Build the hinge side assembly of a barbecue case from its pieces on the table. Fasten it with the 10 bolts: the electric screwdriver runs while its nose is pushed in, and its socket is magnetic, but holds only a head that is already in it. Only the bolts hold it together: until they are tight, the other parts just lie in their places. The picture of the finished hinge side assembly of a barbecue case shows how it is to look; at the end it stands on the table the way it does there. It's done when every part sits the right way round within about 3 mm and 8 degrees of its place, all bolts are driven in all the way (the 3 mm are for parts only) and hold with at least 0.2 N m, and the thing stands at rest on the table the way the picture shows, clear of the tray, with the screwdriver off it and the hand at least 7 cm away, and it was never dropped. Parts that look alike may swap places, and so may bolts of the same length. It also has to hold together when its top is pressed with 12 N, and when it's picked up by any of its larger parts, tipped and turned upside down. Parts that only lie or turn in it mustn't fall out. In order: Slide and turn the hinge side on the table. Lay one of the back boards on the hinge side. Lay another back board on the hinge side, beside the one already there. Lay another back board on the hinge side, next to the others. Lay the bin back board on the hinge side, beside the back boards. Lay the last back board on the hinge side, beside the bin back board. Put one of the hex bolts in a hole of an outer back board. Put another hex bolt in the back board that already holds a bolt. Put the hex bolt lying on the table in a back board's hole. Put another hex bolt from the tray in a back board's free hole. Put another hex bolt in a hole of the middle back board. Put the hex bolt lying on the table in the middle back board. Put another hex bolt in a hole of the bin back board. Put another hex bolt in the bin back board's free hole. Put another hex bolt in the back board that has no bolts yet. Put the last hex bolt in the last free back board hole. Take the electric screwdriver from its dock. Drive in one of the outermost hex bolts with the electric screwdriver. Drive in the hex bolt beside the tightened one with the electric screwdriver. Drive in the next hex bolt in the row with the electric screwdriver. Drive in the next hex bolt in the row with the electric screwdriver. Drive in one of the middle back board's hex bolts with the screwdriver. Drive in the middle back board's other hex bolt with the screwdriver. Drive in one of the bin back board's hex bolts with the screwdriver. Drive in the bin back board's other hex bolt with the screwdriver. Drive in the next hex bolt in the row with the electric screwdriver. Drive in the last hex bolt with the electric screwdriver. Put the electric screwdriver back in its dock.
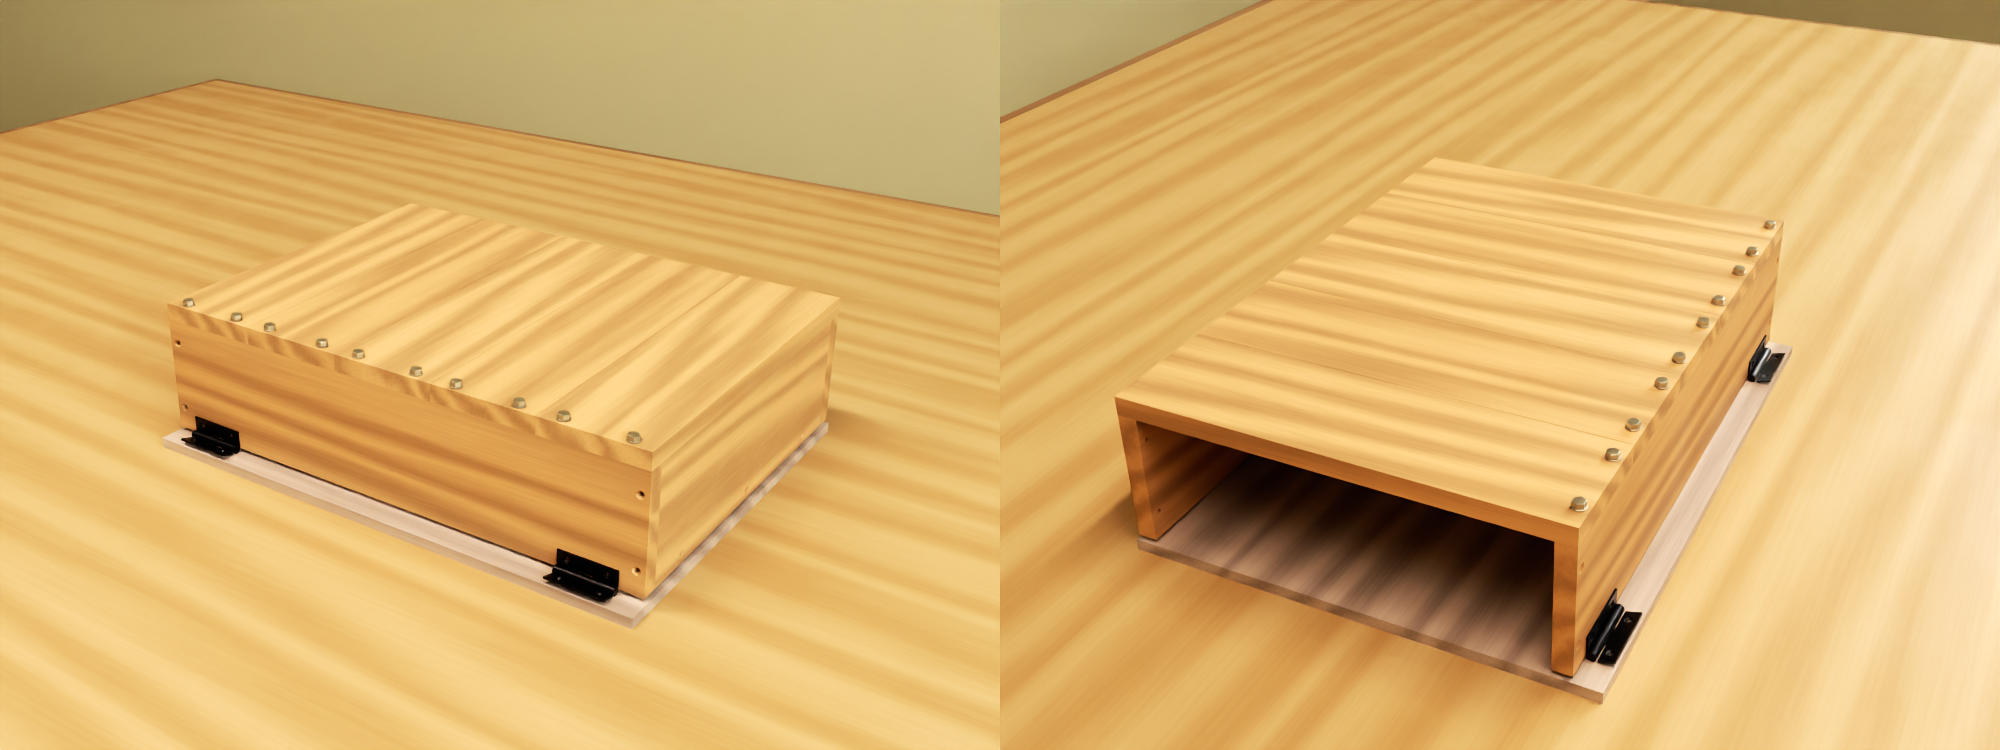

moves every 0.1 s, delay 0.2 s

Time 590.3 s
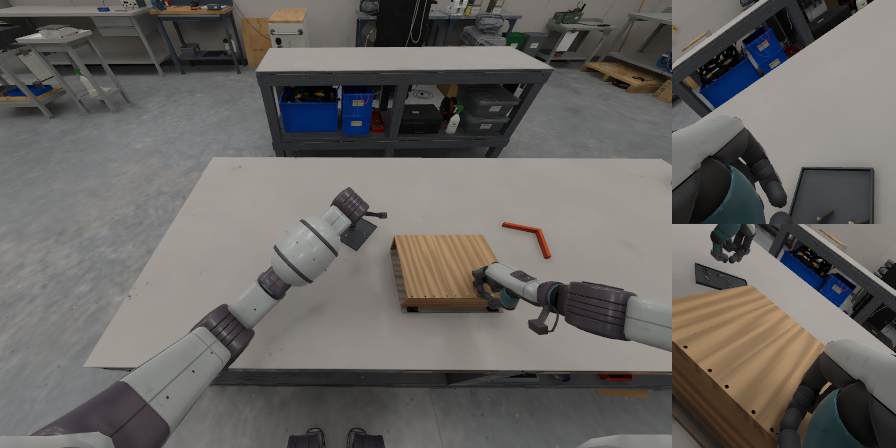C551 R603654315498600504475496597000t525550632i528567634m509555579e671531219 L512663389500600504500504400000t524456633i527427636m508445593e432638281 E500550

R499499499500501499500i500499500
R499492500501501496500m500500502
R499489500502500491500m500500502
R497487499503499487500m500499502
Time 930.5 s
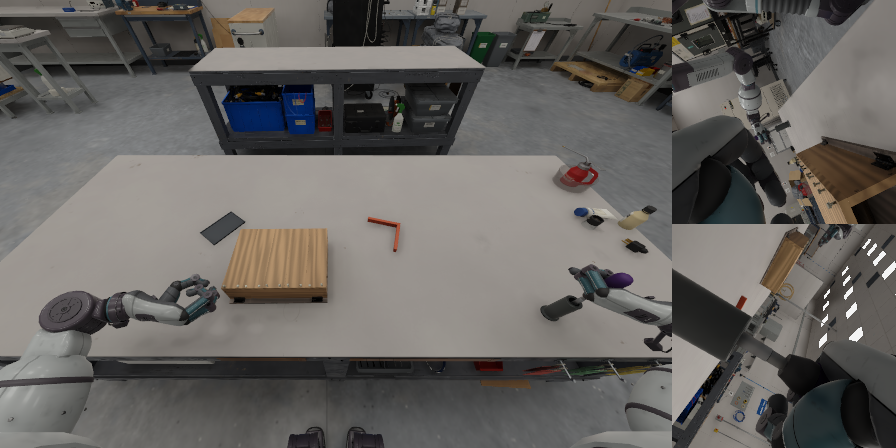C551 R666626328499500600400493499000t548576629i530550582m508549580e609641206 L414640315555524580418496557001t524457633i527427635m509446593e375626179 E500550

R500467499
R500472499
R500480500e508495498
R500489500i502508489
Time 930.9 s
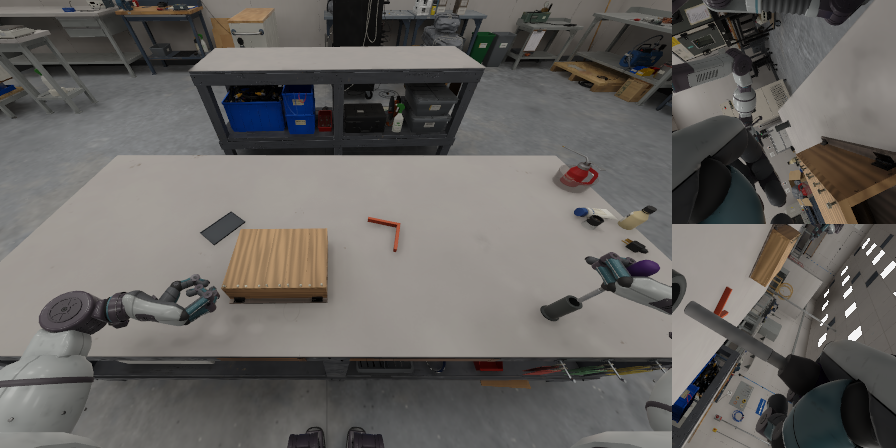C551 R666613328499500600400493499000t548576629i530550582m508549581e612639206 L414640315555524580418496557001t524457633i527427635m509446593e375626179 E500550

hold
hold
hold
Ri501508489
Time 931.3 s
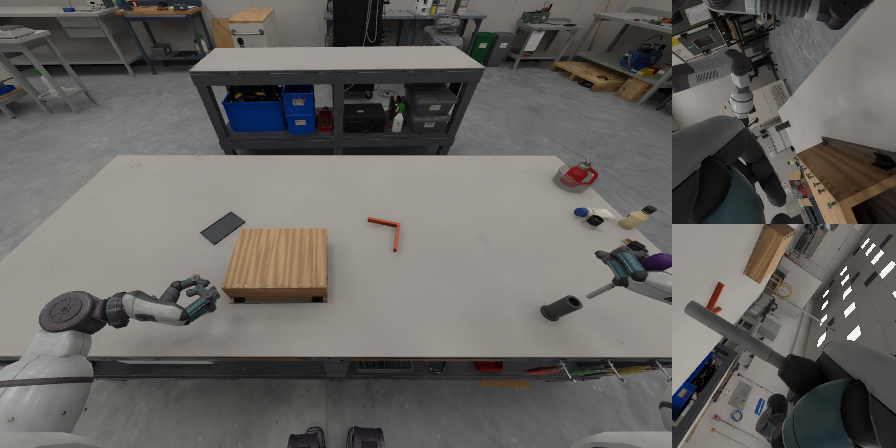C551 R666609328499500600400493499000t548576629i530550582m508549581e614639205 L414640315555524580418496557001t524457633i527427635m509446593e375626179 E500550

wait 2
B499503499
Rm500509494 B497506497
B494511495
B492515494
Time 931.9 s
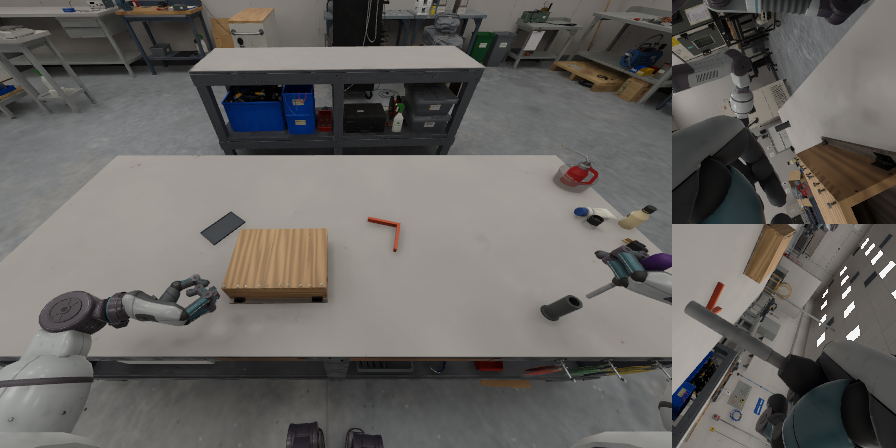C551 R665609328499500600400492499000t548576629i530550582m508550581e613639205 L414640315554524580418496557001t524457633i527427635m509446593e375626178 E500550

B491519493
B489522491
B487525489
Rm500508493 B486528488
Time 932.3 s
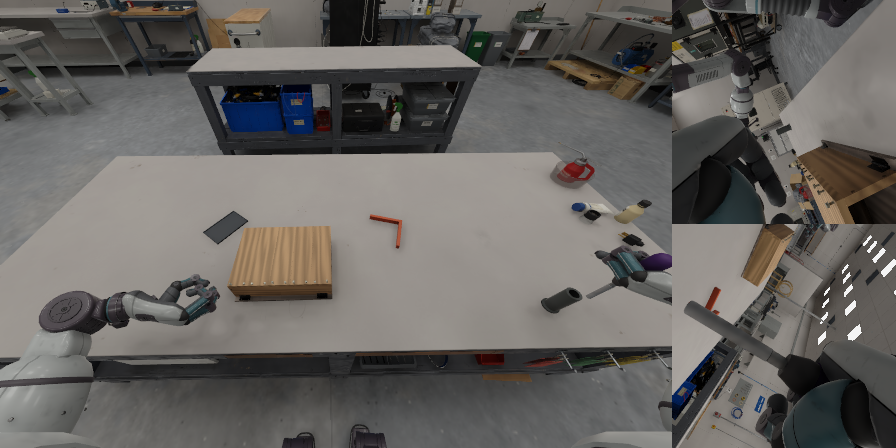C551 R666609328499500600400493499000t548576629i530550582m508550581e613639205 L414640315554524580418496557001t524457633i527427635m509446593e375626179 E500550

B485531487
B483534486
B482536485
B481538485
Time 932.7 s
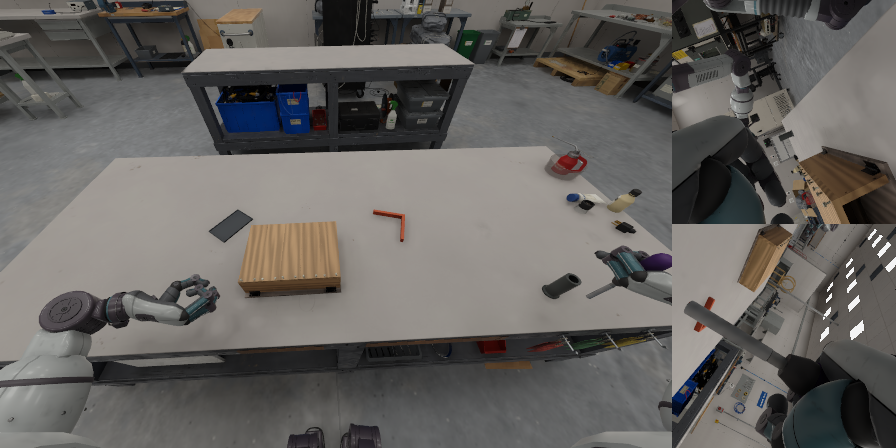C551 R665609328499499600400492499000t548576629i530550582m508550581e613639205 L414640315555524580418496557001t524457633i527427635m509446593e375626178 E500550

B481539484
B480540483
B480541483
Ri501508490 B479542483
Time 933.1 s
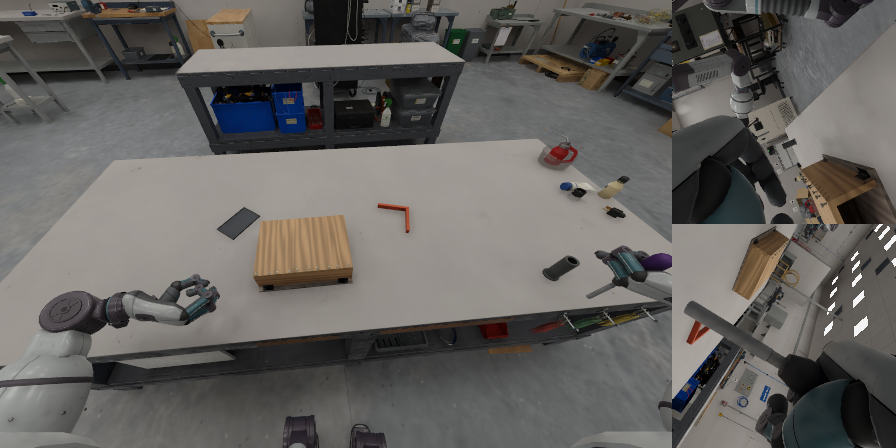C551 R666609328499499600400493499000t548576629i530550582m508550581e613639205 L414640315555524580418496557001t524457633i527427635m509446593e375626179 E500550

B480542483
R499499500m500508492 B480542482
B480541483
B480539484
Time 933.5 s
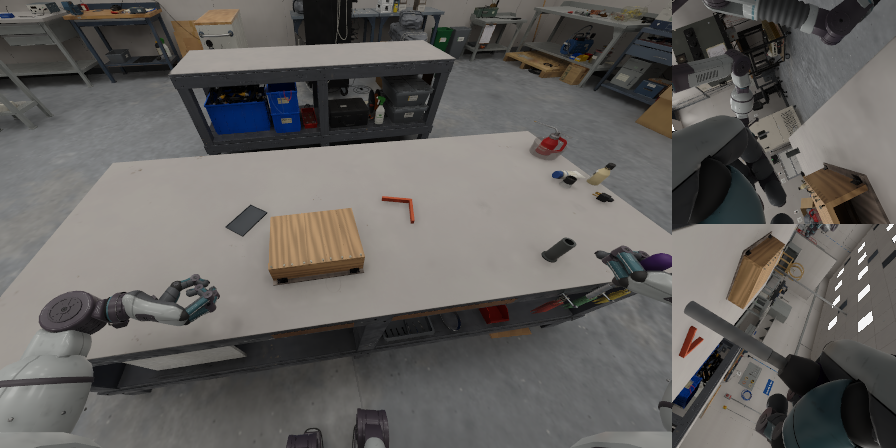C550 R666609328499499600400493499000t548576629i530550582m508550581e614639205 L414640315555524580418496557001t524457633i527427635m509446593e375626179 E500550

R500500500499500500500 B481537485
B482536485
Rm500508493 B484534486
B485531487
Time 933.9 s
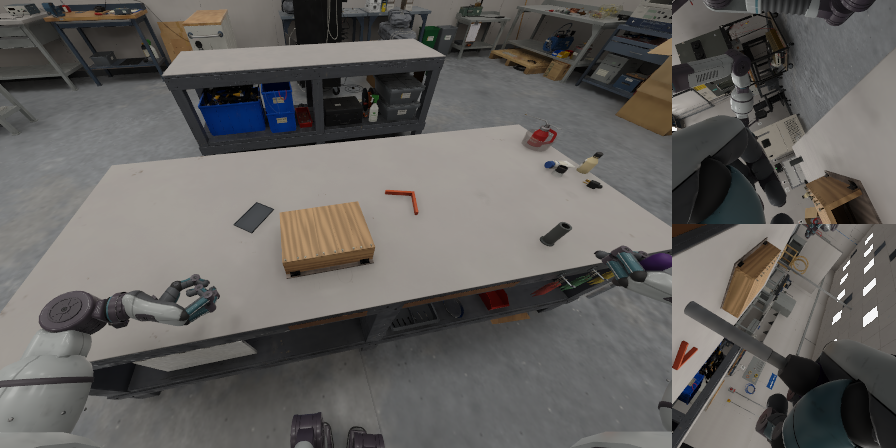C550 R665609328499500600400493499000t548576629i530550582m507550581e614639205 L414640315555524580418496557001t524457633i527427635m509446593e375626179 E500550

B486528488
B487525489
B489521491
B491518493
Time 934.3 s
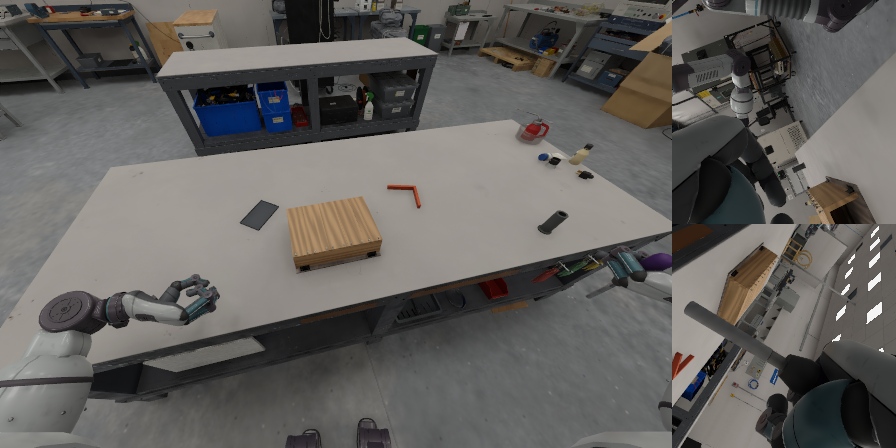C551 R666609328499500600400493499000t548576629i530550582m507550581e614639205 L414640315555524580418497557001t524457633i527427635m509446593e376626179 E500550

B493514494
B495511496
B497506497
R501500500
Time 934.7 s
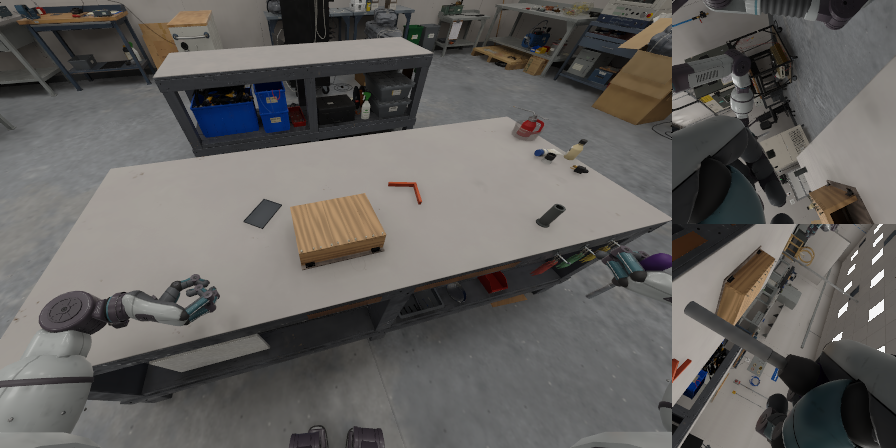C550 R666609328499500600400493499000t548576629i530550582m507550581e614639205 L414640315555524580418497557001t524457633i527427635m509446593e376626179 E500550

Ri501508489
hold
hold
hold
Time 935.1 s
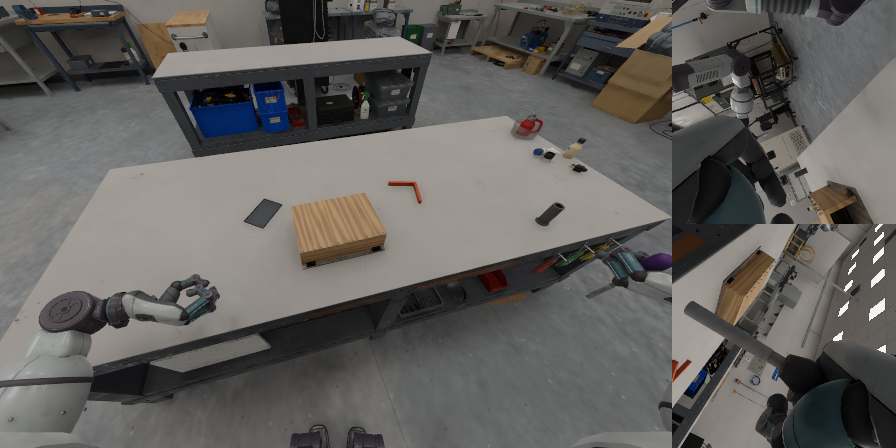C551 R665609328499500600400493499000t548576629i530550582m507550581e613639205 L414640315555524580418496557001t524457633i527427635m509446593e375626179 E500550

hold
hold
hold
hold
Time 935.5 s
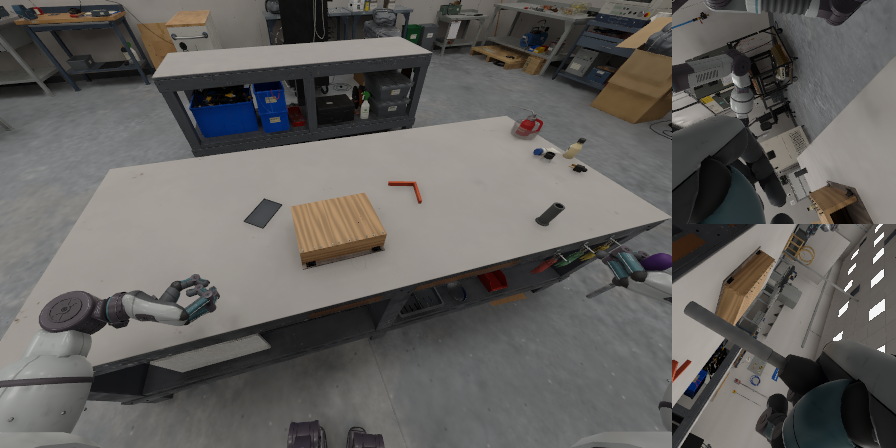C551 R665609328499500600400493499000t548576629i530550582m507550581e614639205 L414640315555524580418497557001t524457633i527427635m509446593e375626179 E500550

hold
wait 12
R495500502499499500500m501508493 L504499503499500500500
R488500505499497500500 L509499508498501501500
R476500509499494500500 L518497516496502503500
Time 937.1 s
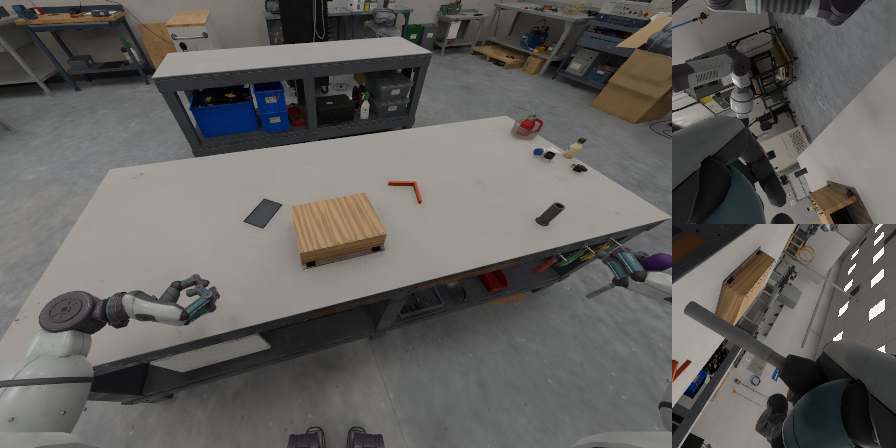C551 R665609328499500600400493499000t548576629i530550582m507550581e614639205 L414640315555524580418497557001t524457633i527427635m509446593e375626179 E500550

R464501514500492500500 L526496524494502504500
R455503517500490500500 L533494529493503504500
R452503519499488500500 L536494531492503504500
R451502519499488500500e497503510 L537493532492503505500
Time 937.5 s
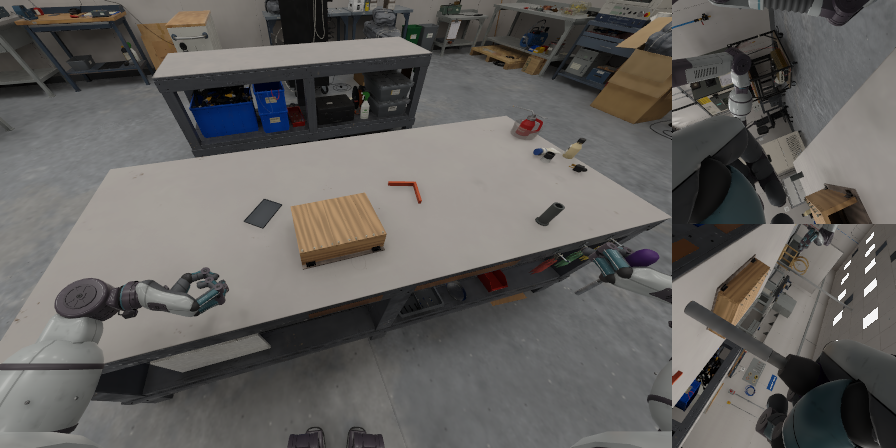C550 R654609332490500600401493490000t548576629i530550582m508550581e611641208 L423639323555531577419497559001t524457633i527426635m509446593e371627190 E500550

R451503520499488500500 L539493532492503505500
R450504520499488500500 L539494532492503505500
R450502520500487500500m500509494 L539494533492504505500
R450502520500487500500e497502517 L538495534492504505500
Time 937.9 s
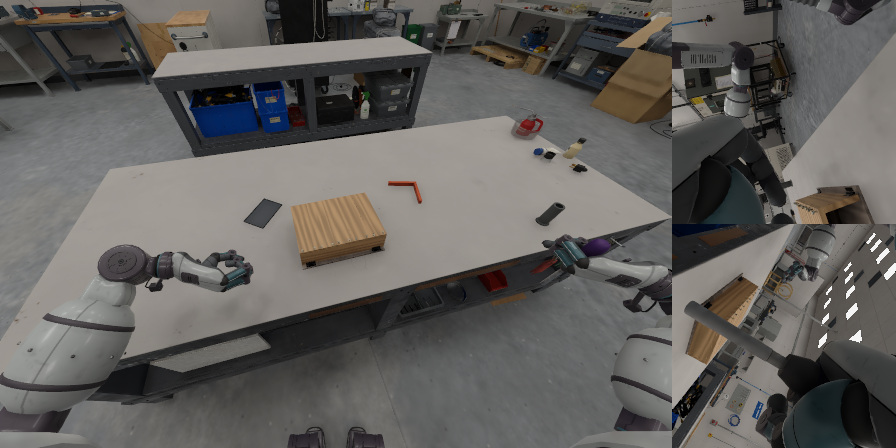C551 R633611340475500597404493475000t548576629i530550582m508550581e608642213 L438637335556543570422499563001t524457633i527426635m509446593e367627212 E500550

R450502520499487500500 L538494534492503505500
R450502520499488500500 L539494533491503505500
R449503519499488500500m500508493 L538494532491503505500
R449503520499488500500 L538494532492503505500
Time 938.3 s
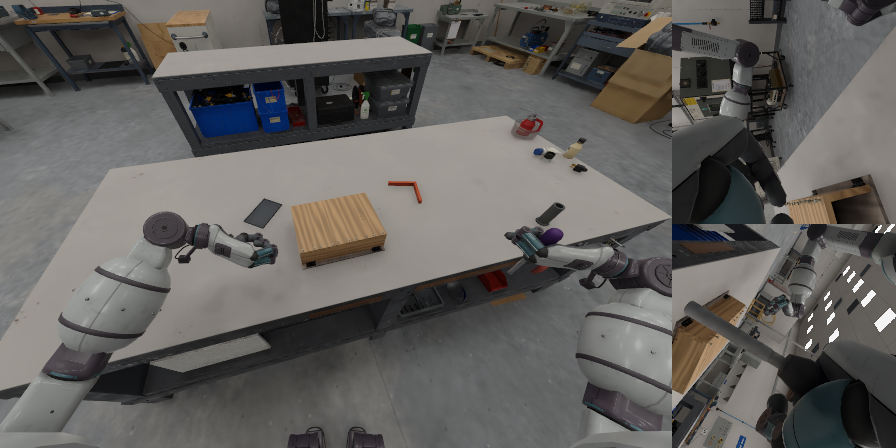C551 R612612347458500591409492459000t548576629i530550582m508550581e606644220 L454636349556555562425501567001t524457633i527426635m509446593e370628237 E500550

R450502521499487499500 L538494532492503505500
R450502521500487499500 L539494533492503505500
R450502520500488500500e495499528 L538494534492503505500
R450502520499488500500i502508489 L539493534492503505500
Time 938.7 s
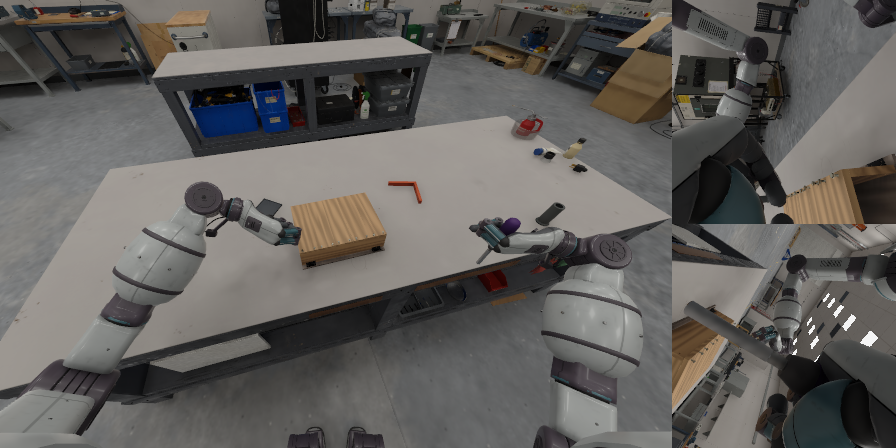C551 R591613355444500583417493444000t548576629i530550582m508550581e603645231 L469634362554566552428504570001t524457633i527426635m509446593e380627261 E500550

R451501519499488499500 L538493533492503505500
R450501520499488499500m500508492 L538493533492503505500
R450502521499488499500 L538494533492503505500
R450501522499488500500 L538494533493503505500
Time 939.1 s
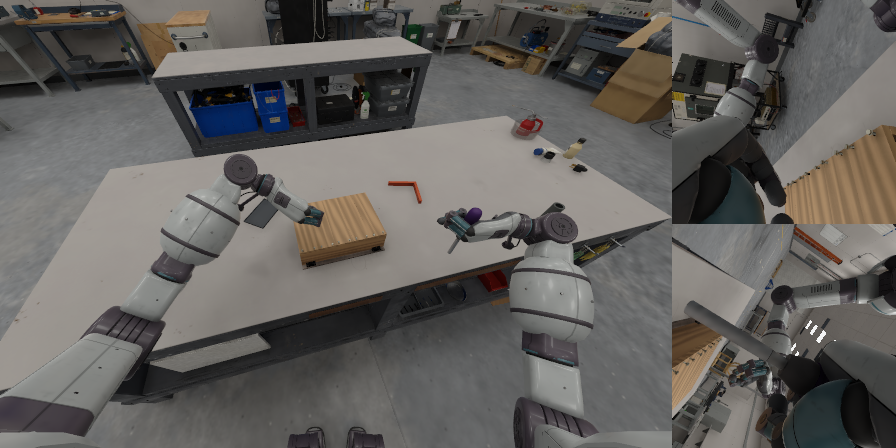C551 R570614363431499572428493431000t548576629i530550582m508550581e599644243 L485632375552575541431508572001t524457633i527426635m509446593e394623284 E500550

R451501521499488500500 L538494533493503505500
R450502520499489499500 L538494532492503505500
R450501520500489499500i501508489 L538493533492503505500
R451502520500489499500 L538495532493502505500
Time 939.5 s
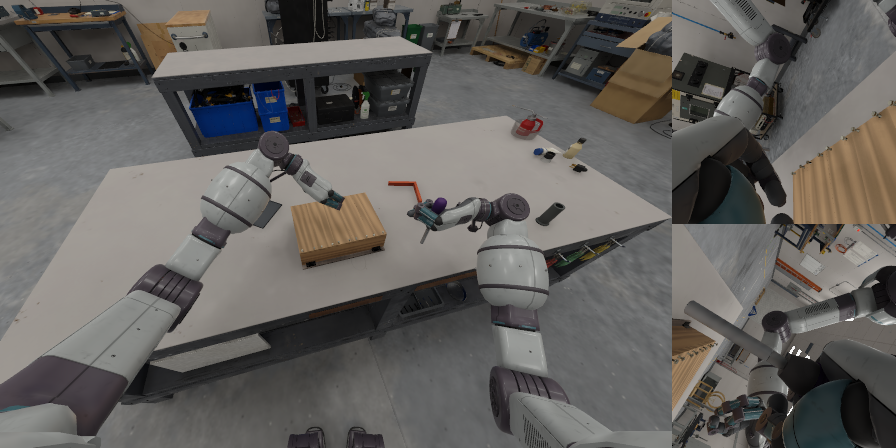C551 R549615371420499560441492420000t548576629i530550582m508550581e592643258 L500630388549582530435511575001t524457633i527426635m509446593e412613303 E500550

R454502519499489499500 L536495531494502505500
R462502515499491499500 L529496524495502504500
R473500511499494499500 L520496517497501503500
R486500506 L510498508498500502500
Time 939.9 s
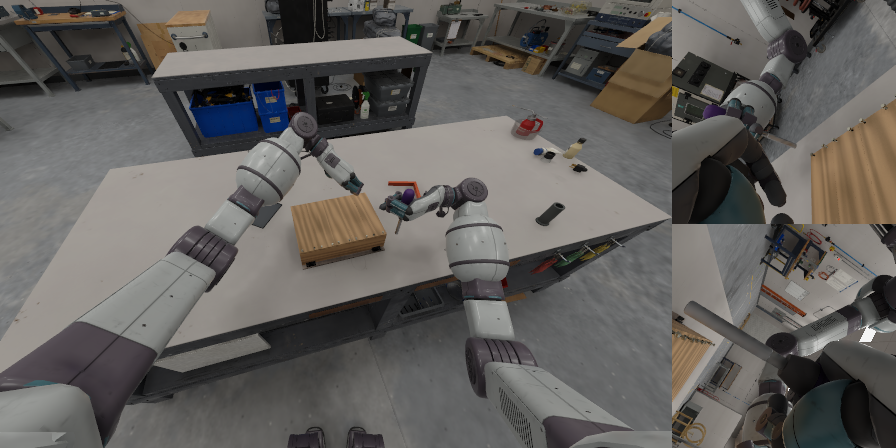C551 R529616378411499546454492412000t548576629i530550582m508550581e583639272 L515628401544588519437516576001t524457633i527426635m509446593e431600318 E500550

hold
L500499500
R500499499500500499500
hold
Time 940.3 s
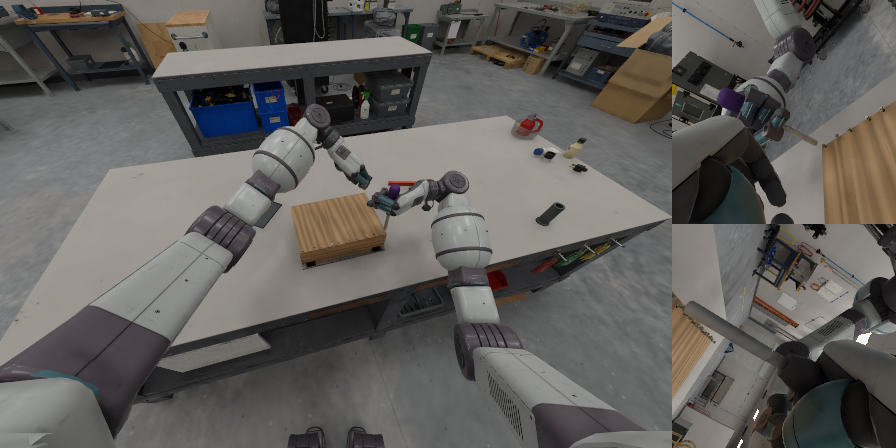C551 R523616380410499543457492410000t548576629i530550582m508550581e581638275 L519628404543589515437517576001t524457633i527426635m509446593e435597321 E500550

hold
hold
R500500500500500499500i501508490m499508493
hold
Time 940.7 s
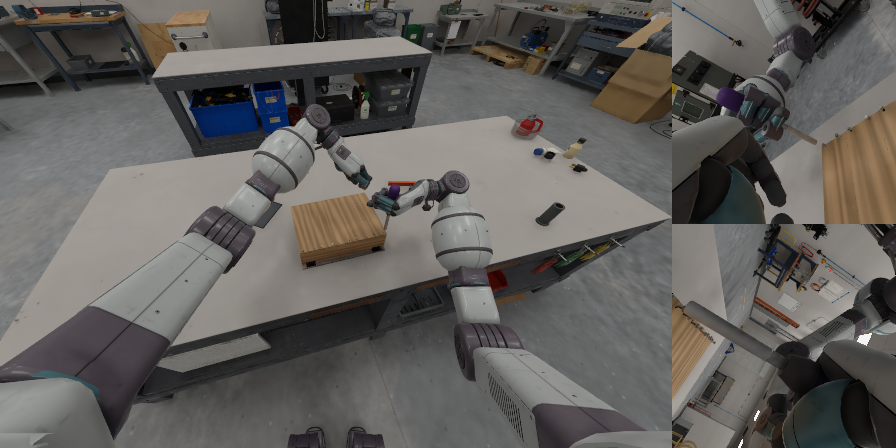C551 R523616380410499543457493410000t548576629i530550582m508550581e581638275 L519628404543589516437516576001t524457633i527426635m509446593e435597321 E500550

hold
Rm500508493
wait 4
Rm501508493
R499503499
R498508499
R498508499
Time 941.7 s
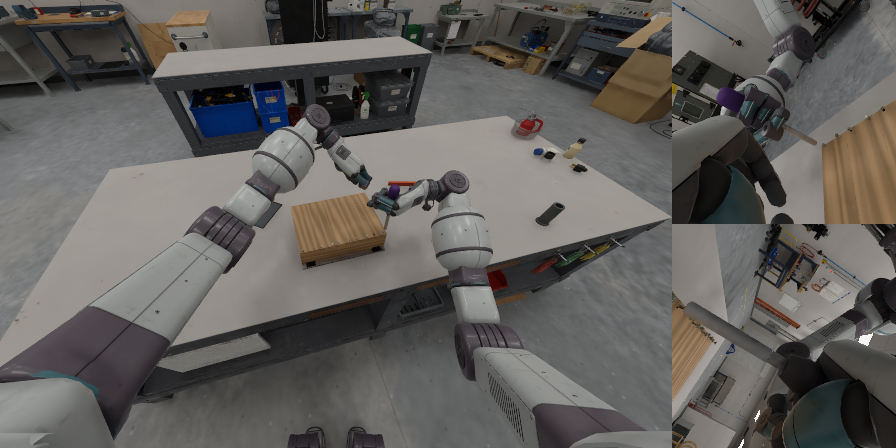C551 R523616380410499543457493410000t548576629i530550582m508550581e581638275 L519628404543589516437516576001t524457633i527426635m509446593e435597321 E500550

hold
R499500500
hold
hold
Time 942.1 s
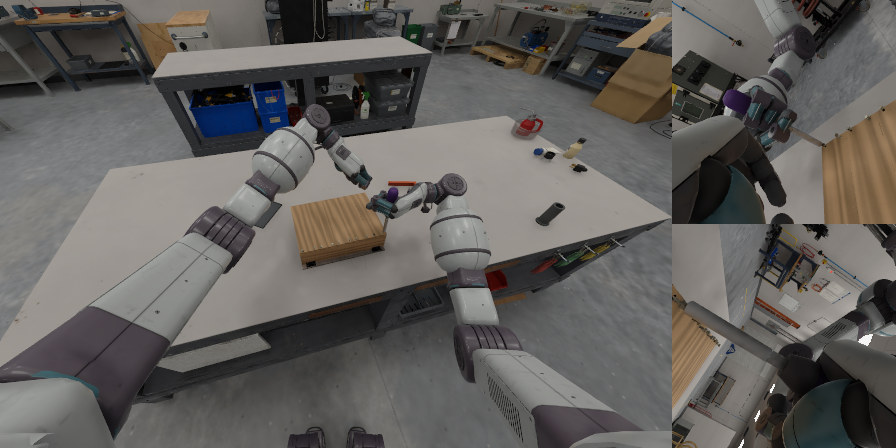C551 R523618380410499543457493410000t548576629i530550582m508550581e581639274 L519628404543589516437516576001t524457633i527426635m509446593e435597321 E500550

hold
R500501499
R500503499
R500504500499500499500
R500505500
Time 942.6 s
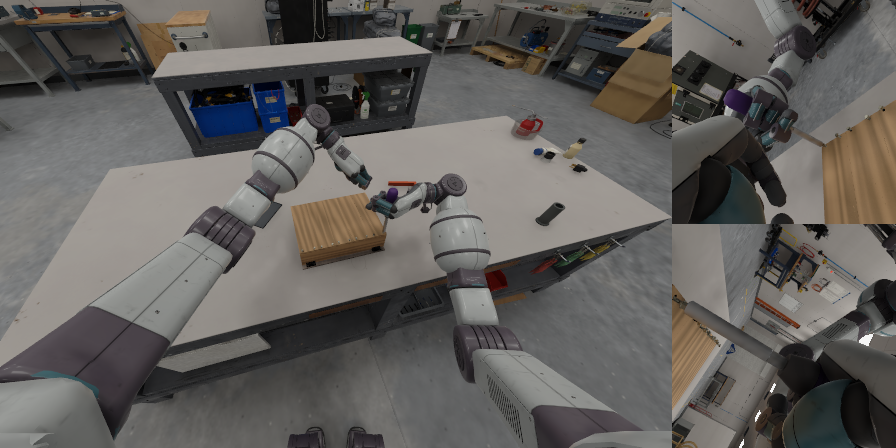C551 R522619380410499543457493410000t548576629i530550582m508550581e581639274 L519628404543589516437516576001t524457633i527426635m509446593e435597321 E500550

R500506500
hold
hold
R500503501m500508493
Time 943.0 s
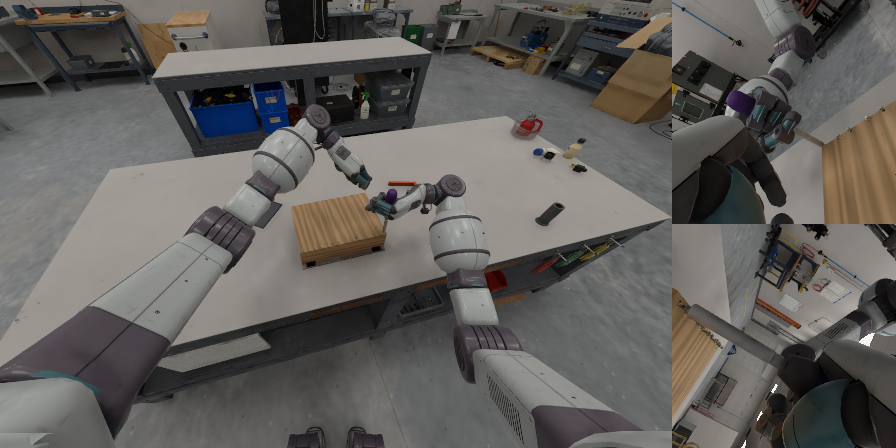C550 R522620380410501543457493410000t548576629i530550582m508550581e581639274 L519628404543589516437517576001t524457633i527426635m509446593e435597321 E500550

hold
R500504501i501508489
hold
hold
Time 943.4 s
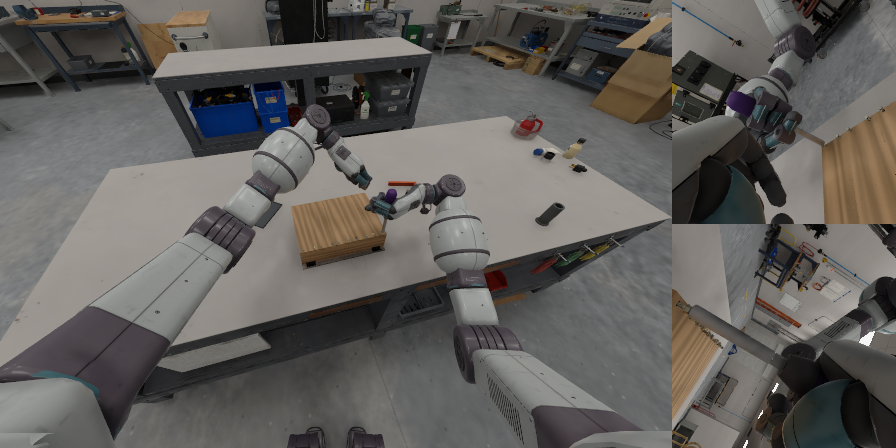C550 R522620380410501543457492410000t548576628i530550582m508550581e581639274 L519628404543589516437516576001t524457633i527426635m509446593e435597321 E500550

R501503500
R500504500
hold
hold
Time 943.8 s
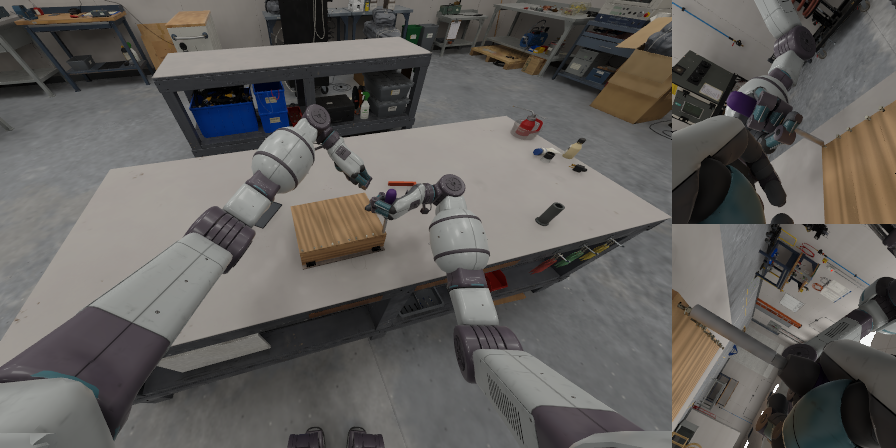C550 R522621381410502543457492410000t548576628i530550582m508550581e581639275 L519628404543589516437516576001t524457633i527426635m509446593e435597321 E500550

hold
R502504500i501507490m500508494
R502503499
hold
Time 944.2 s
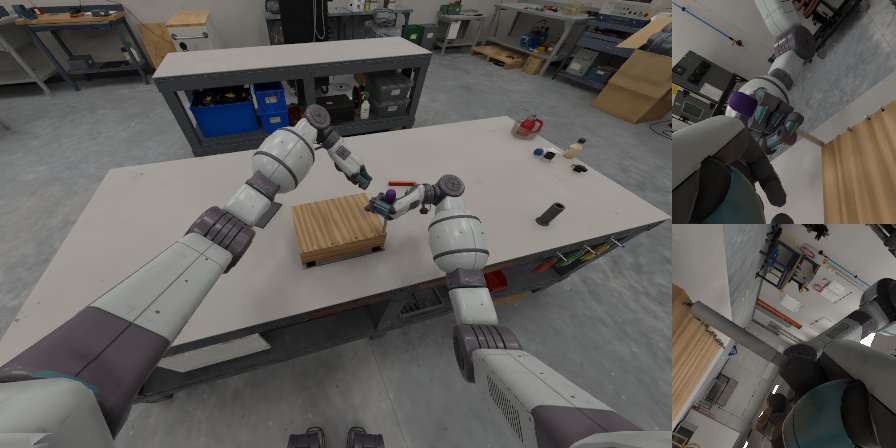C551 R522621381410501543457493410000t548576628i530550581m508550580e581639274 L519628404543589516437517576001t524457633i527426635m509446593e435597321 E500550

R501504499
hold
hold
R502504499
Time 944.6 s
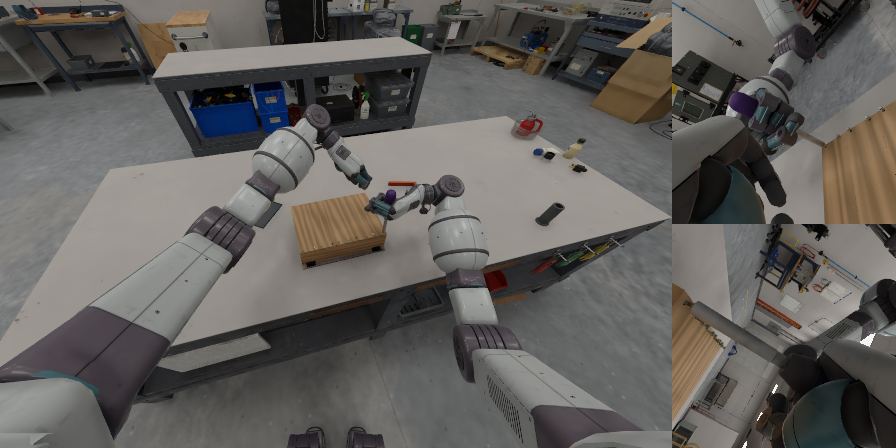C550 R522621381410501543457493410000t548576628i530550581m507550580e581639275 L519628404543589516437516576001t524457633i527426635m509446593e435597321 E500550

hold
hold
R501504500
Ri501507491
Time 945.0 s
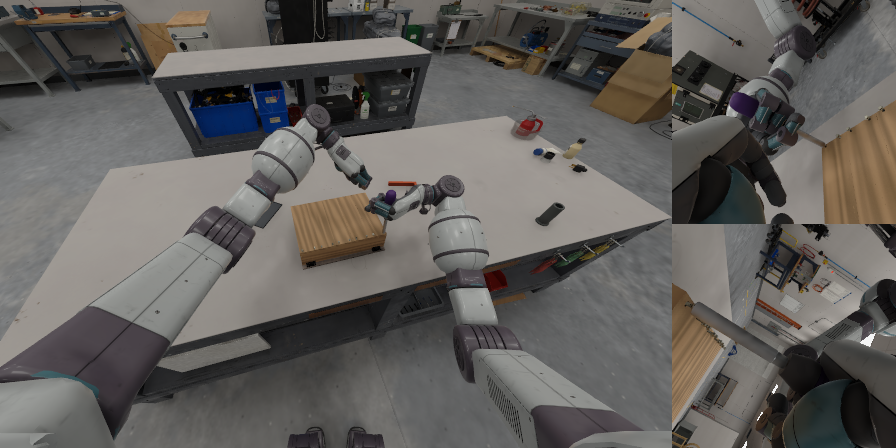C550 R522621381410501543457493410000t548576628i530550581m507550580e581639275 L519628404543589516437516576001t524457633i527426635m509446593e435597321 E500550

hold
R502504499
hold
R501505499
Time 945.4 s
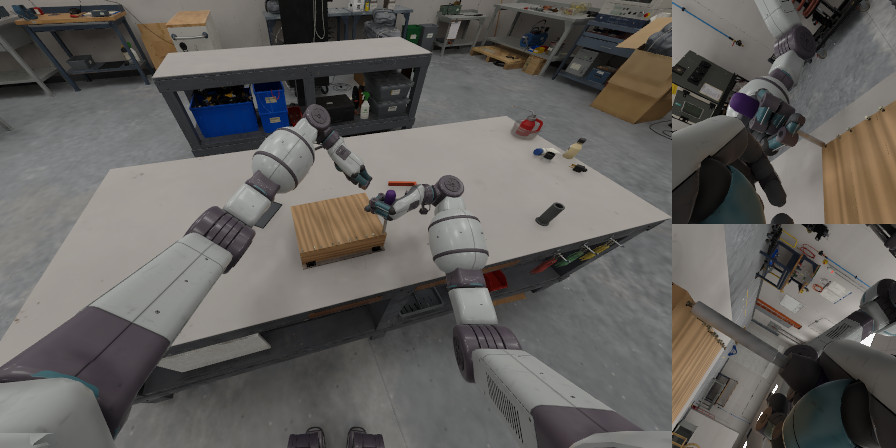C550 R522622381410501543457493410000t548576628i530550581m507550580e581639275 L519628404543589516437516576001t524457633i527426635m509446593e435597321 E500550

hold
Ri502507491
hold
hold
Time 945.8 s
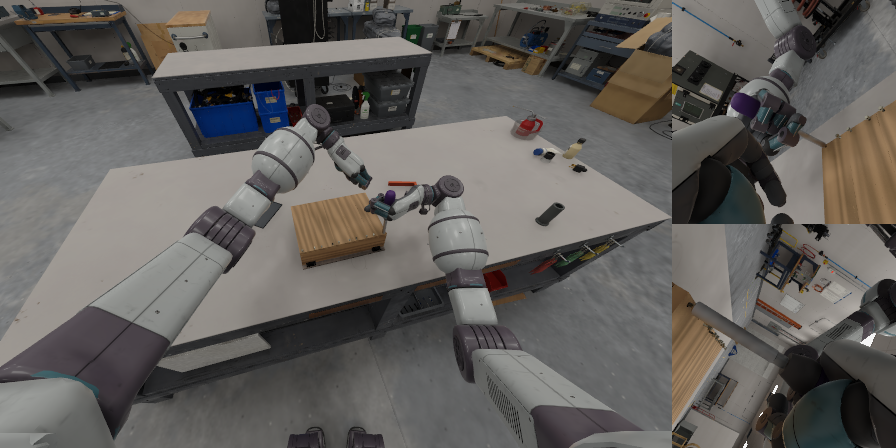C550 R522622381410501543457493410000t548576628i530550581m507550580e581639275 L519628404543589516437516576001t524457633i527426635m509446593e435597321 E500550

hold
R502504499
hold
R502505499i501507491m500507493
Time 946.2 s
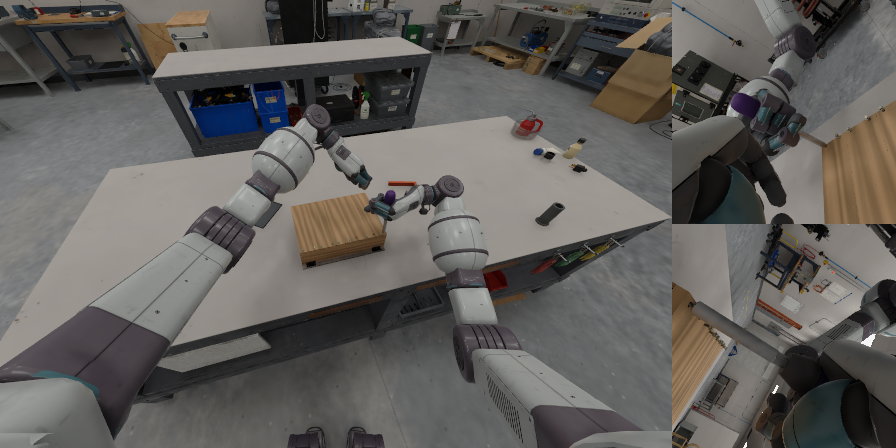C550 R522622381410501543457493410000t548576628i530550581m508550580e581639275 L519628404543589516437516576001t524457633i527426635m509446593e435597321 E500550

hold
hold
hold
hold
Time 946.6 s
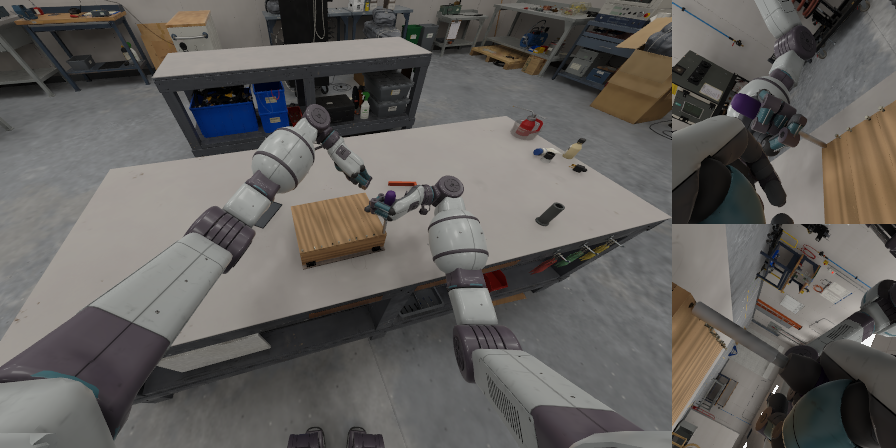C550 R522622381410501543457493410000t548576628i530550581m507550580e581639275 L519628404543589516437516576001t524457633i527426635m509446593e435597321 E500550

hold
R501505499
hold
hold
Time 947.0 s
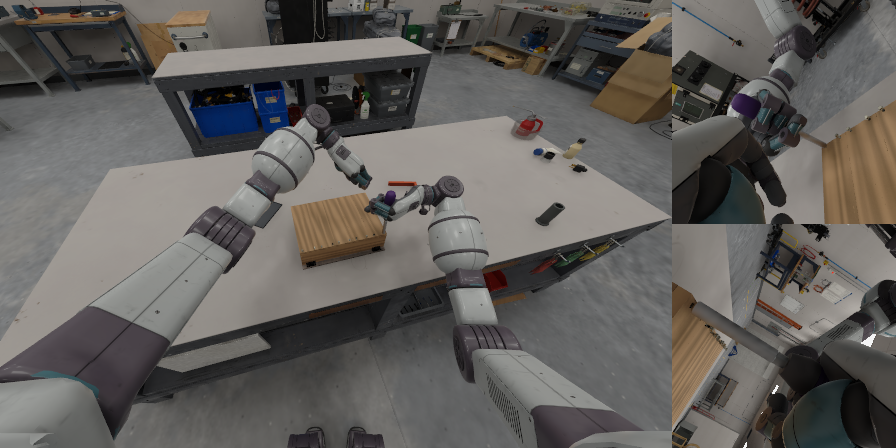C550 R522622381410501543457493410000t548576628i530550581m507550580e581639274 L519628404543589516437516576001t524457633i527426635m509446593e435597321 E500550

hold
hold
R502505499
Ri500507491
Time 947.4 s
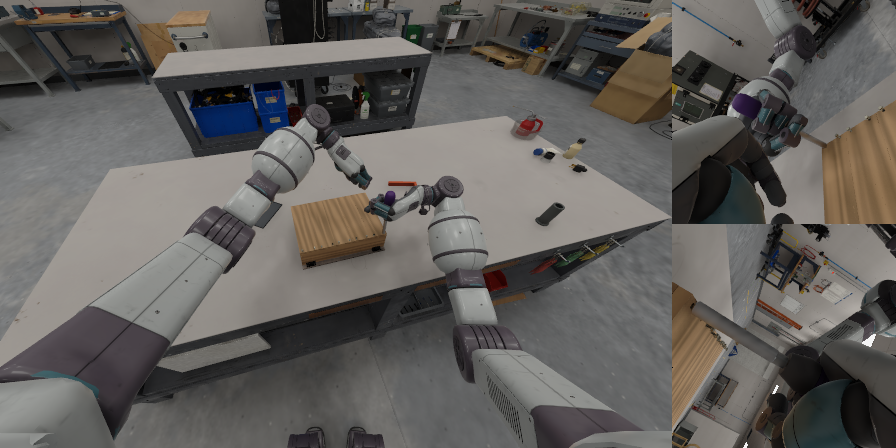C550 R522622381410501543457493410000t548576628i530550581m507550580e581639274 L519628404543589516437516576001t524457633i527426635m509446593e435597321 E500550

hold
hold
Rm501508494
Ri501507491
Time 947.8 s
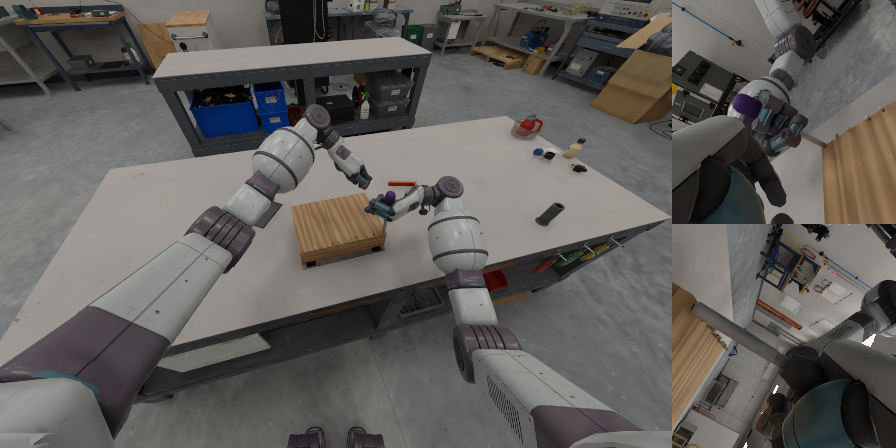C550 R522623381410501543457493410000t548576628i529550581m507550580e581639274 L519628404543589516437516576001t524457633i527426635m509446593e435597321 E500550

hold
hold
hold
Re473507500
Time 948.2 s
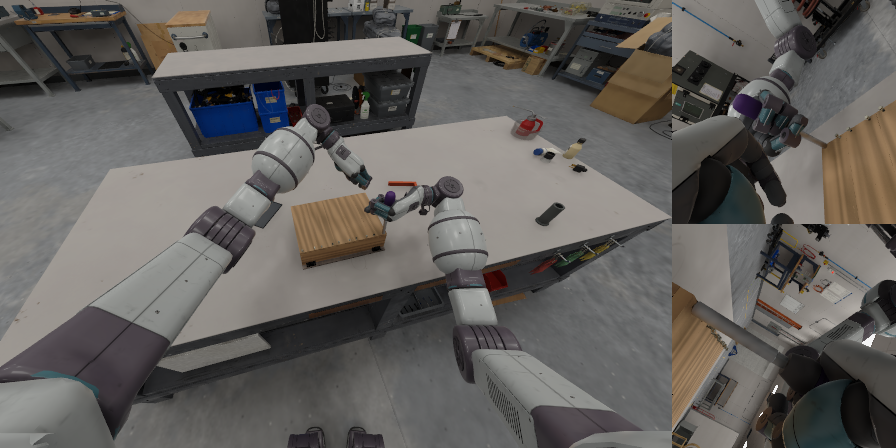C550 R522623381410501543457493410000t548576628i529550581m508550580e581639274 L519628404543589516437516576001t524457633i527426635m509446593e435597321 E500550

Rm500507494
R500505499i502507491
hold
Rm500507493
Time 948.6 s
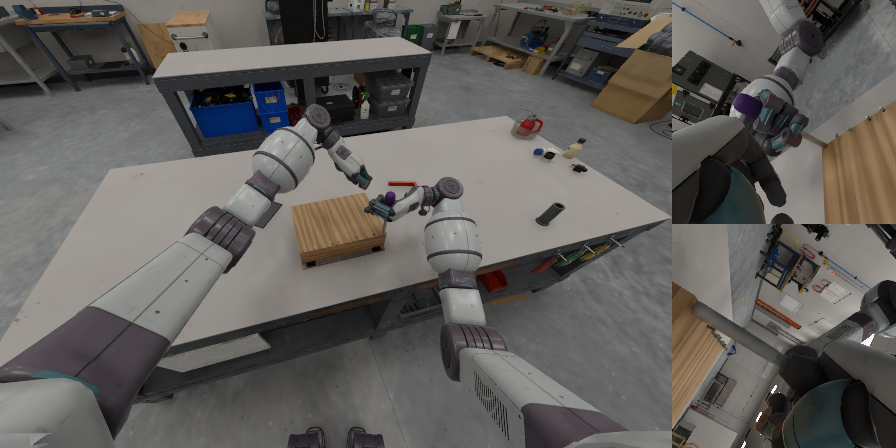C550 R522623380410501543458493410000t548577628i530551582m508550581e575640275 L519628404543589516437517576001t524457633i527426635m509446593e435597321 E500550

R502505499
R501505499
Ri501507490
hold
